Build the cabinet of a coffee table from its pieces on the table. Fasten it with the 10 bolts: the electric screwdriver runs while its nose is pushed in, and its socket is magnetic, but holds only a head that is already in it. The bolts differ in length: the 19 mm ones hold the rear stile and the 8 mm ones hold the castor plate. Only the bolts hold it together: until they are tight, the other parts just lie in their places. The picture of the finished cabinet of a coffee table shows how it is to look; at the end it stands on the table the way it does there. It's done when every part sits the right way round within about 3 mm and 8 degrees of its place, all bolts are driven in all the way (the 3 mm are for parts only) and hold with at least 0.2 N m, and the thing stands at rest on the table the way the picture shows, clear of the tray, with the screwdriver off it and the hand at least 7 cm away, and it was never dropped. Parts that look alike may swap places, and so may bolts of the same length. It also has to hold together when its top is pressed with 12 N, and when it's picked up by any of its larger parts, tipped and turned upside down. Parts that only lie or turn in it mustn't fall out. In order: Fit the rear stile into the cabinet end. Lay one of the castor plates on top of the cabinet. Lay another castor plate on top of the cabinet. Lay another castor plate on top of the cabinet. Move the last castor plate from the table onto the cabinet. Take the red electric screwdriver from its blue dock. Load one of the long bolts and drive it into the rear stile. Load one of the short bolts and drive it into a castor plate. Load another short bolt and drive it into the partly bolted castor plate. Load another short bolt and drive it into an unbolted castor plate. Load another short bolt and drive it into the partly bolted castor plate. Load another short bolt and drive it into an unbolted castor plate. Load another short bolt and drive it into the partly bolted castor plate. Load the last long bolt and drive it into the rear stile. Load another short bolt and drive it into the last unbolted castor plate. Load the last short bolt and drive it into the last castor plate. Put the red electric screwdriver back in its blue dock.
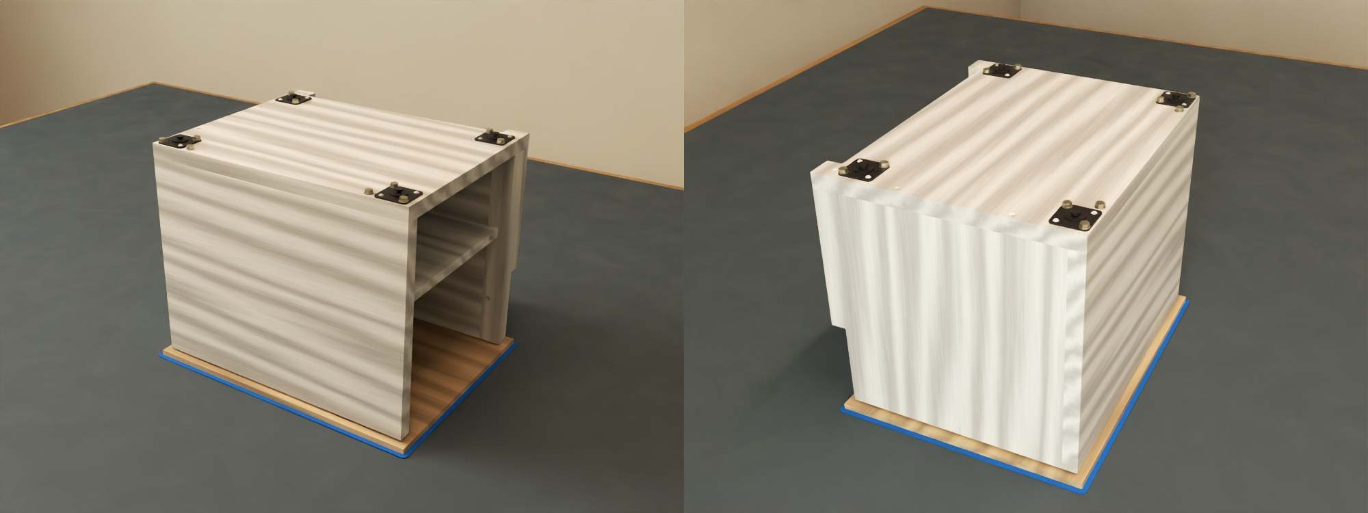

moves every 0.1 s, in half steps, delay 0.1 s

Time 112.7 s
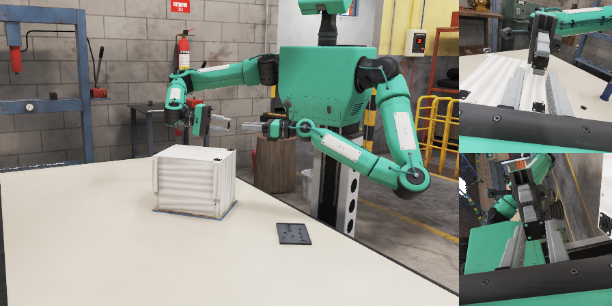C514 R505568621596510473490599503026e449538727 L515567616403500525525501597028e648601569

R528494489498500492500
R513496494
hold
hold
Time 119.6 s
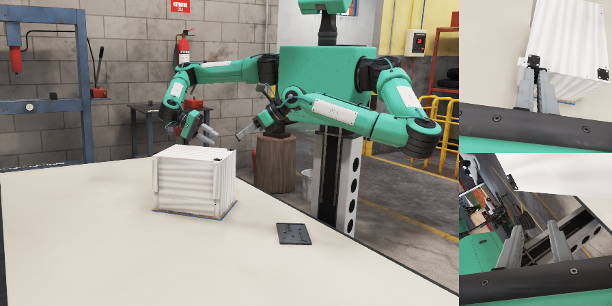C514 R487590649582553476460581542032e455529751 L512571579429568518526501597005e636552535

R461562583530516537500 L565508413487500450500
R459562586530516537500 L583506422484500448500
R459560586528518537500 L593504436485500450500
R457558586527520540500 L599502447485500450500
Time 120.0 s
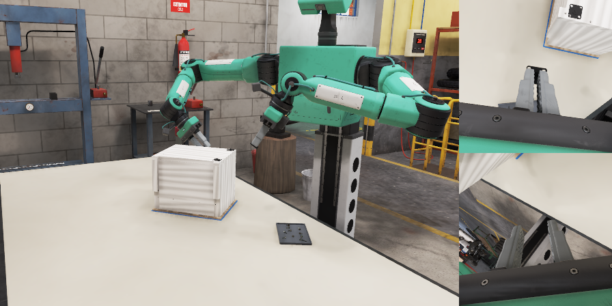C514 R478603667561577482447557563032e462526763 L527572561460591510526501596005e638539532

R459556584525520540500 L600502459487500452500
R456556582522522539500 L591502470489500457500e513464494
R456554582522522539500 L577502479490500467500
R456552582521524540500e530498535 L555502489493500477500
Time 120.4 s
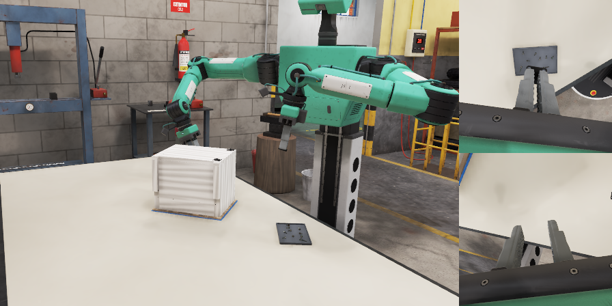C514 R468616685534593489446529579032e469523773 L547573553490600502527500596005e642532531

R455550579518522538500 L534502496495500485500
R460550569514520533500 L518502499
R471548555510516526500
R482540537506510519500
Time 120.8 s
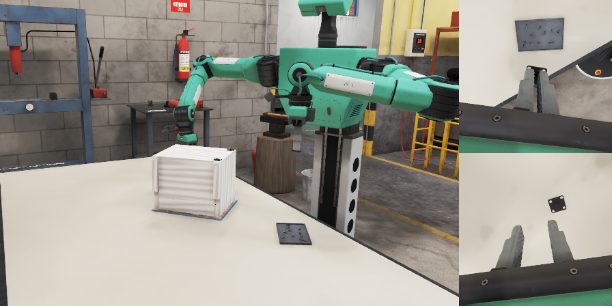C514 R458627700508600498455506589032e473522778 L553573552500600500527500596005e643532530

R490530522504506511500
R497520511
R501512504501500504500
R502504499501500502500
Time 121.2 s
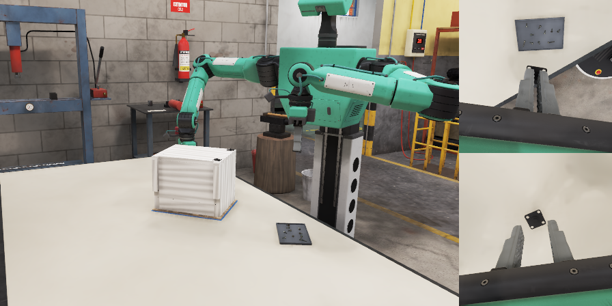C514 R456633704501600499459501591032e472522777 L553573552500600500527500596005e643532530

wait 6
R502498501
hold
hold
hold
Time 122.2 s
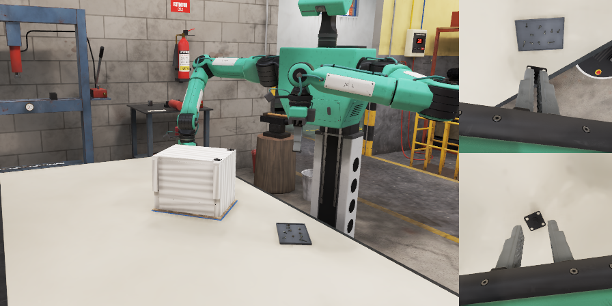C514 R456634704501600500459501591032e472523777 L553573552500600500527500596005e643532530

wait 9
R502500501500500500479
R504510501
R506522500500502500500
R508528498
R506526498501502502500
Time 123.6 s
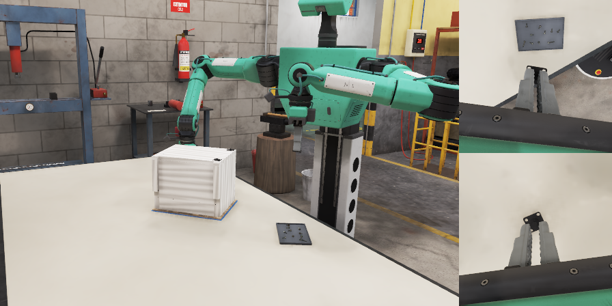C514 R457638705501600500460501591011e470524775 L553573552500600500527501596005e643532530

R502520499
R502512501
hold
R504502501500500500489
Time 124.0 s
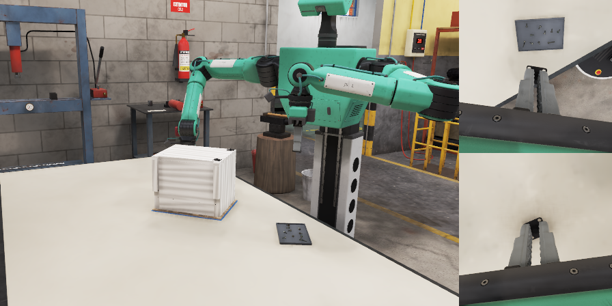C514 R457641704500600500460500592011e469525773 L553573552500600500527500596005e643532530

hold
hold
R502500499
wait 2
R502498499
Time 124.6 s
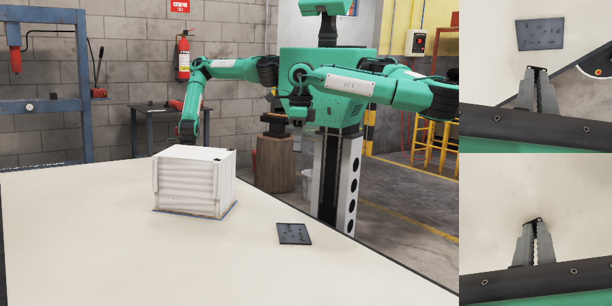C514 R457641704500600500460500592006e469525773 L553573552500600500527500596005e643532530

R502494499
R502486499
R502476501
R502472501
R502476501
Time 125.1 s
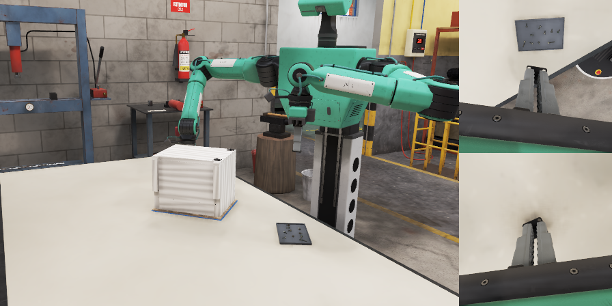C514 R457638704500600500460500592006e471524775 L553573552500600500527500596005e643532530

R502484499
hold
R502496499
hold
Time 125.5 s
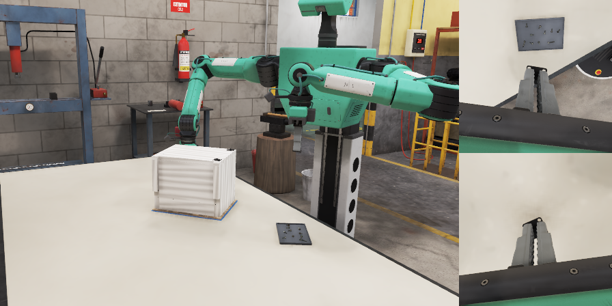C514 R457636704500600500460500592006e471523776 L553573552500600500527500596005e643532530

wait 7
R502496499
R502490493500492500500
R502484485500482500500
R499472469500470500500
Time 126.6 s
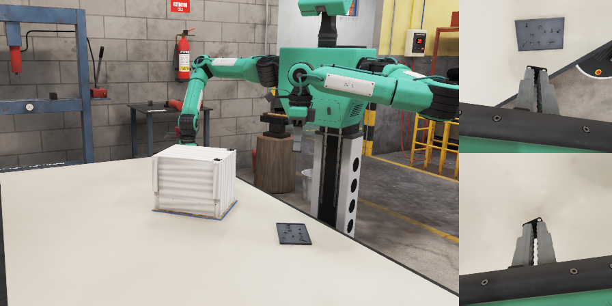C514 R457635703500600500456500590006e471523776 L553573552500600500527500596005e643532530

R496462453500458500500
R498448440500442500500
R500438431500430500500
R502432424500424500500
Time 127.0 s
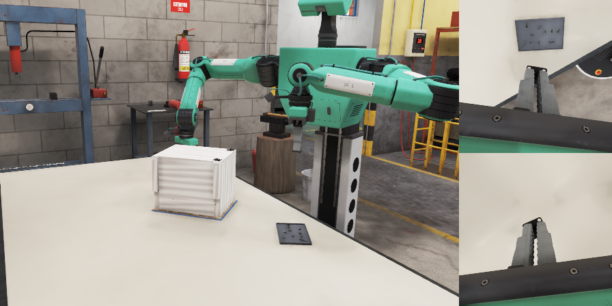C514 R456626693500600500427500569006e469524773 L553573552500600500527500596005e643532530

R501432422500422500500
R501432420500422500500
R501434420500422500500
R498432419500422500500
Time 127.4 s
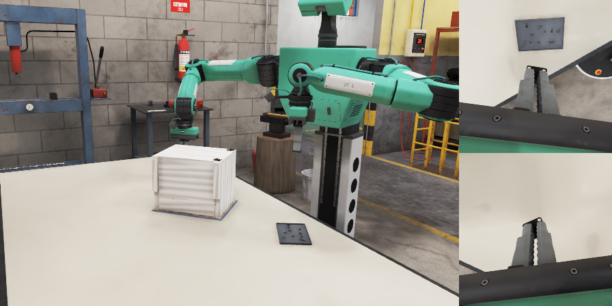C514 R456612676500600500402500518006e463527766 L553573552500600500527500596005e643532530

R496430420500422500500e464502436
R499432421500422500500
R499434423500422500500
R498438425501424502500e468494428
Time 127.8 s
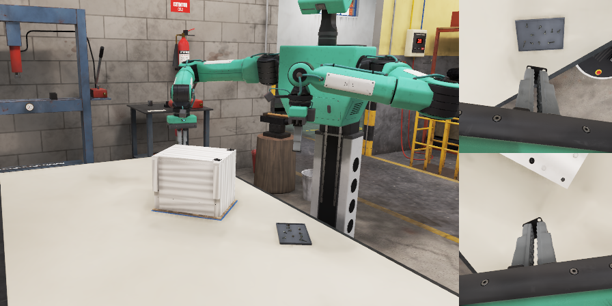C514 R456597658500600500408500460006e456528752 L553573552500600500527501596005e643531530

R495442428501430502500
R496458440500442500500
R501478454499456498500
R501494470498470501500
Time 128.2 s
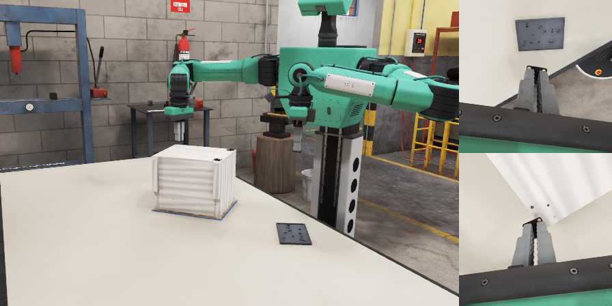C514 R455587643500600501440501420006e450527736 L553573552500600500527500596005e643532530

R502504485498482501500
R501508496
R502508499
R502504499
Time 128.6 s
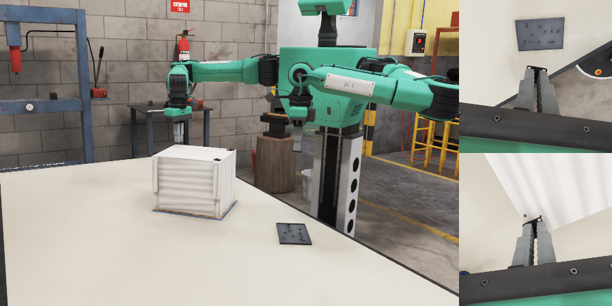C514 R454589641500600500446500416006e449528734 L553573552500600500527500596005e643532530

hold
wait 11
R502500501
R500502500
R500502500
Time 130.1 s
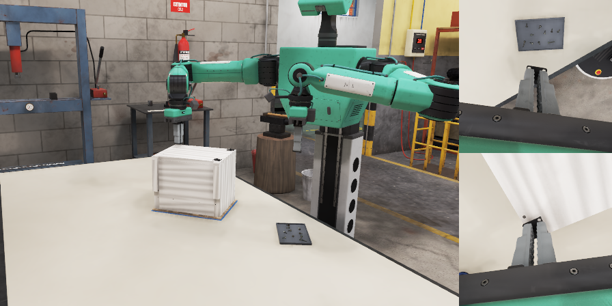C514 R454589641500600500446500416006e449528734 L553573552500600500527500596005e643532530

R500504500
R502506499
R502506499
R502504499
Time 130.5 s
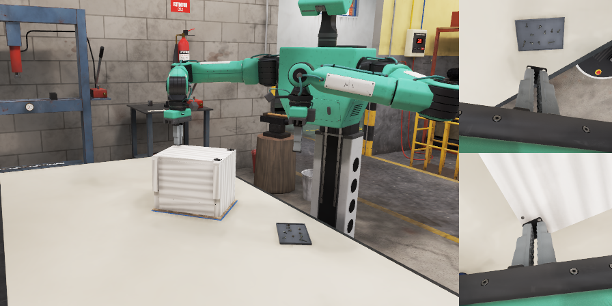C514 R454591640500600500446500416006e449528734 L553573552500600500527500596005e643532530

hold
hold
hold
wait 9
R502500501501500502514
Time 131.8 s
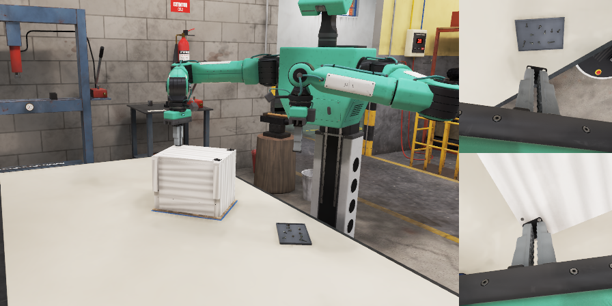C514 R454591640500600500446500416006e449528734 L553573552500600500527500596005e643532530

R502500501501500502508
hold
hold
R502498501
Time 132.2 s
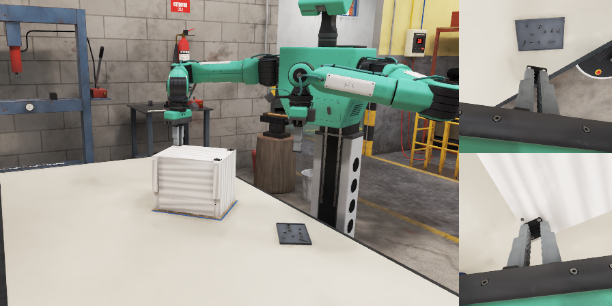C514 R454591640499600500446500416014e449528733 L553573552500600500527500596005e643532530

R501492502
R500482506500502500500
R500474515500506500500
R501472529500516500540
R498474547500526500540
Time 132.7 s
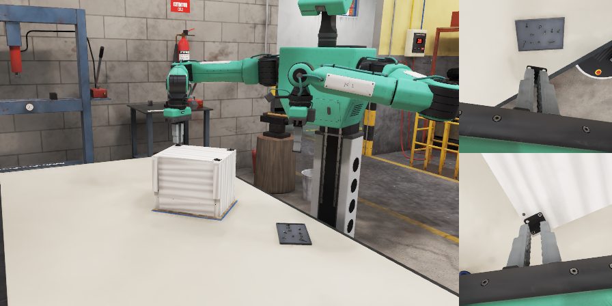C514 R454587642500600500443500418015e450527737 L553573552500600500527500596005e643532530

R495480566500536500534
R492490584500544500500
R490496597500552500500
R490498604500554500500
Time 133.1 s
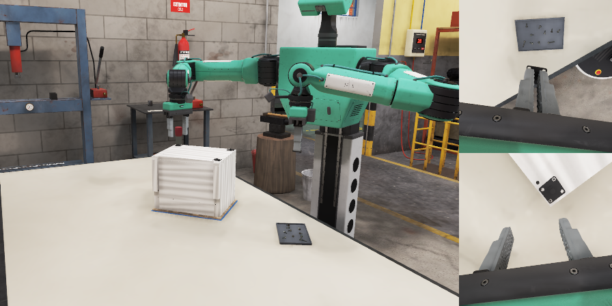C514 R452584657500600500422500437060e456525754 L553573552499600500527500596005e643532530

R490498605500556500500
R490500604500556500500
R491500599500554500500
R489500600500554500500e563492575
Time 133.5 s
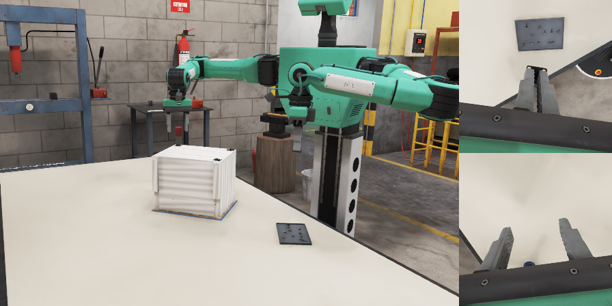C514 R449585680500600500403500474060e469522774 L553573552499600500527500596005e643532530

R491498599500554500500
R491498601500556500500
R493496600500556500500e571494560
R493498600500556500500
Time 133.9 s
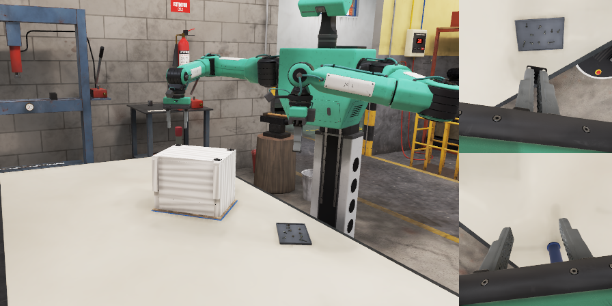C514 R446585701500600500401500515060e485520789 L553573552500600500527500596005e643532530

R493498600500554500500
R491498601502554499500
R491500601502556499500e566496536
R491500599500556500500
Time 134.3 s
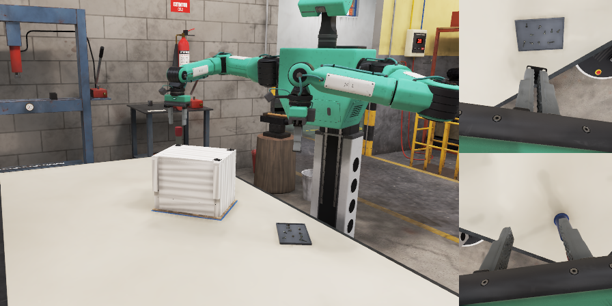C514 R444585720500600499413500549060e497519797 L553573552500600500527500596005e643532530

R493504594500552500500
R495508585502546499500e546496519
R496512570502538499500
R497512553501528502500
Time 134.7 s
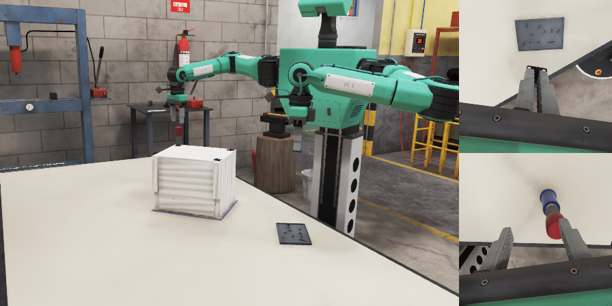C514 R441586742501600500441501581060e511518804 L553573552499600500527500596005e643532530

R498512534501516502500
R501508516500508500500
R502504506
hold
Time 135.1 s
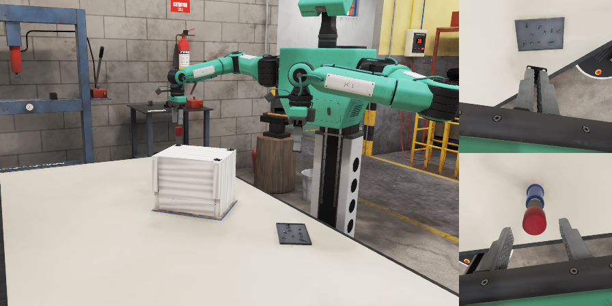C514 R440589749501600499451501587060e513518804 L553573552500600500527500596005e643532530

hold
hold
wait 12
R504504501
R506512500
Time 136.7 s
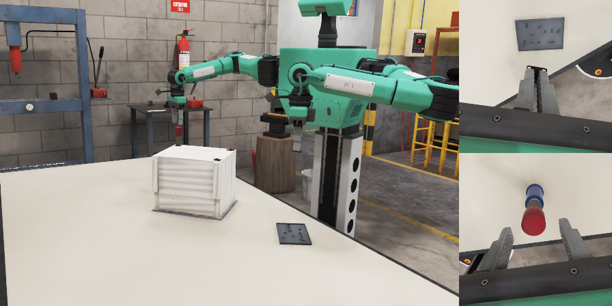C514 R440590749500600499450501587060e513518804 L553573552500600500527500596005e643532530

R508528500
R510542499e493508498
R508552498
R503558497
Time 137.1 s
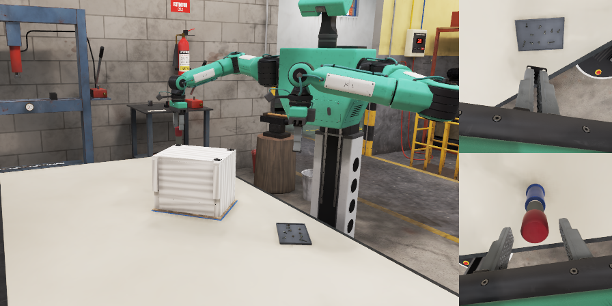C514 R442599748501600499450501587060e512518804 L553573552500600500527500596005e643532530

R502558499
R504554499e481510493
R506540500
R504522501
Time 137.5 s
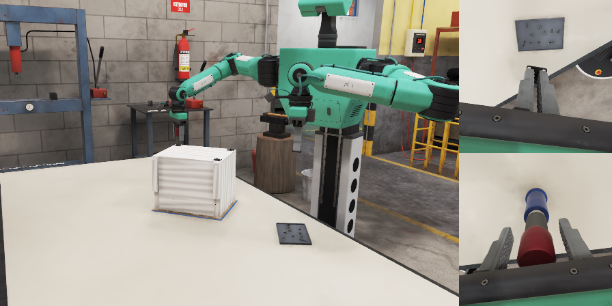C514 R442609748501600500450501587060e509519803 L553573552500600500527500596005e643532530

R504510501
hold
hold
R502498499500500500460
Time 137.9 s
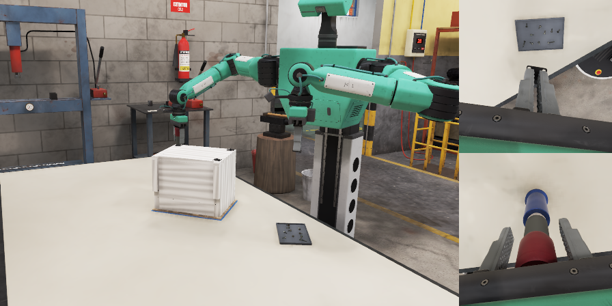C514 R442612748501600499451501587060e508520803 L553573552500600500527500596005e643532530

R502498499500500500460
R502498501500500500460
R502498501501500502490
R502498501501500502490
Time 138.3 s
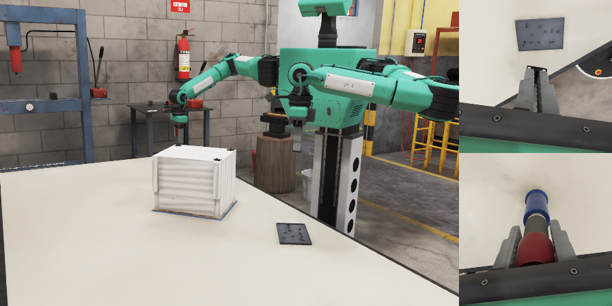C514 R442612748500600500451500587037e508520803 L553573552500600500527500596005e643532530

R502498499500500500490
hold
hold
R504496501
R504490501
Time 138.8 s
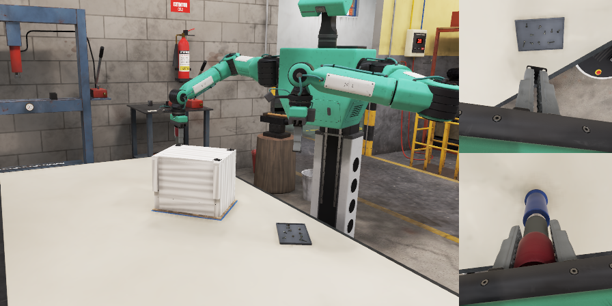C514 R442612748500600500451500587037e508519803 L553573552500600500527500596005e643532530

R504480501
R504460501
R504442499e516498505
R504432499
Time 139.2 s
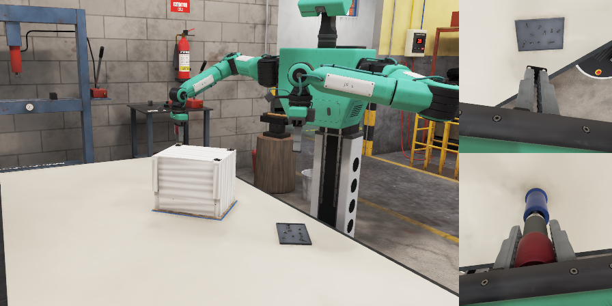C514 R442606748500600500451500587036e511519804 L553573552500600500527500596005e643532530

R502430499
R502430501e512496505
R502434501
R501438502
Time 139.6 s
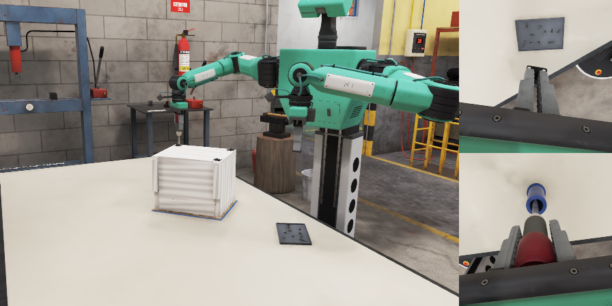C514 R442592748500600500451501587036e515517805 L553573552500600500527500596005e643531530

R503444503e504500501
R502452499
R502468499
R502482499
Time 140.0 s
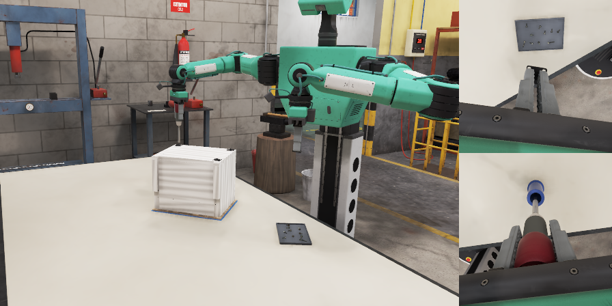C514 R442582748500600499451501587036e516517805 L553573552500600500527500596005e643531530

hold
hold
hold
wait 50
R499494498
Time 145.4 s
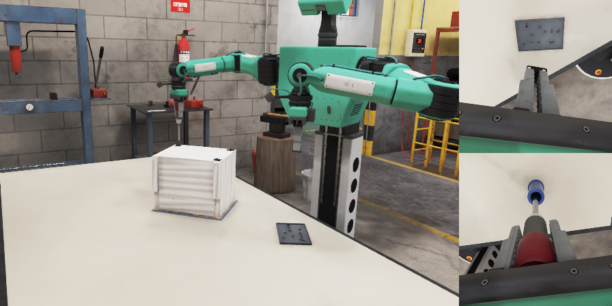C514 R442581748500600500451501587036e516517805 L553573552500600500527500596005e643531530

R494490494
R483482486
R473472479
R460464471e448508480
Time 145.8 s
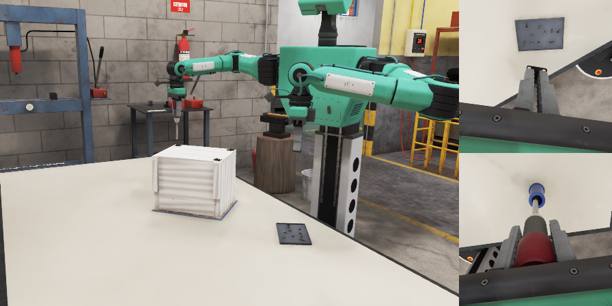C514 R438578746500600500450501587036e511517804 L553573552500600500527501596005e643531530

R447454462
R440450460
R437448459
R439448458e426510458
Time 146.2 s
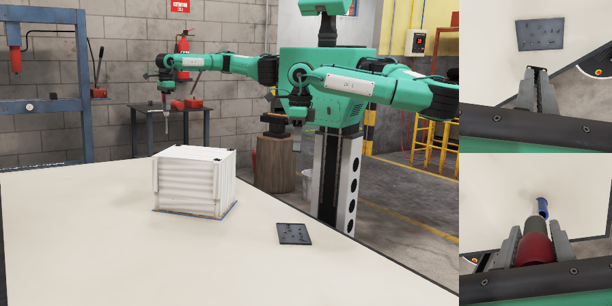C514 R425568737501600500451501587036e497518797 L553573552500600500527500596005e643532530

R439448458
R439450458
R439448458
R449456463
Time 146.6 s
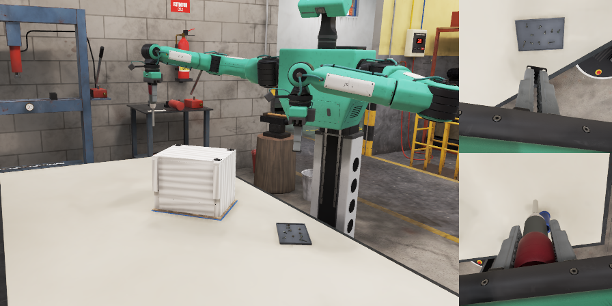C514 R411558728501600500451501587036e482520787 L553573552500600500527501596005e643532530

R460464471
R471472482
R484480488
R494486494
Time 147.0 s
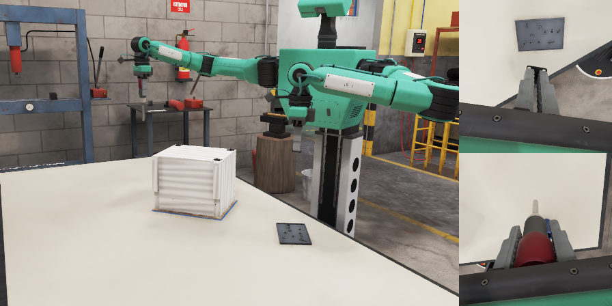C514 R404553723501600500450501587036e475521780 L553573552500600500527500596005e643532530

hold
hold
hold
hold
B500498496
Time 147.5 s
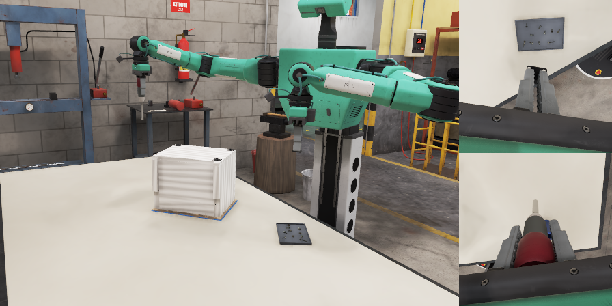C514 R404552723500600500450500587036e474521779 L553573552500600500527500596005e643532530

B499492483
B498483465
B496475451
B495471443
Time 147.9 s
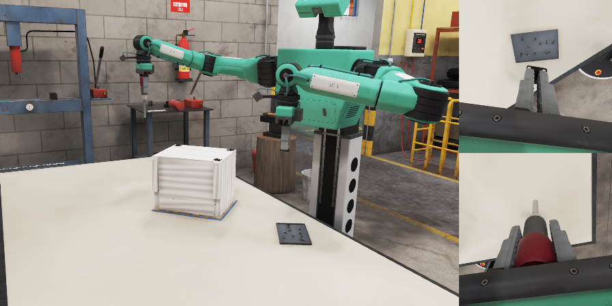C514 R404551745500600500459500591036e479521796 L537573561499600500535500594005e624532532

B495472443
B497477452
B498484468
B499493486
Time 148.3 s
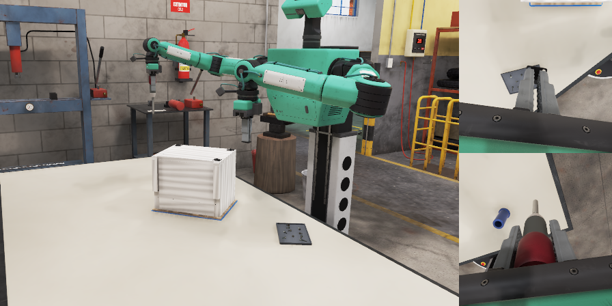C514 R408553782500600499472501596036e490521820 L513573582500600499548501588005e597532539

hold
hold
hold
hold
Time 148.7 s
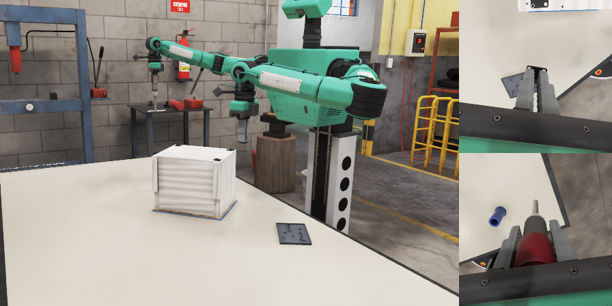C514 R409552782500600500472500596036e490521821 L513573581499600500548500587005e596532539

hold
hold
hold
hold
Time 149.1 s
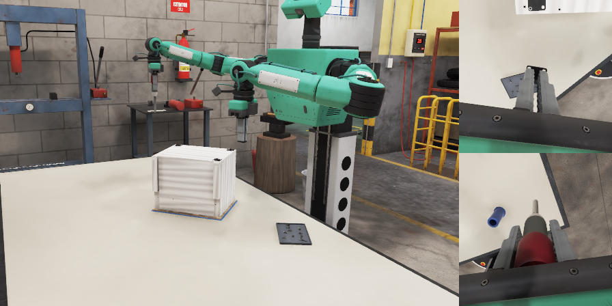C514 R408552783500600499472501596036e490521821 L513573582500600500549501587005e596532539

hold
hold
hold
hold
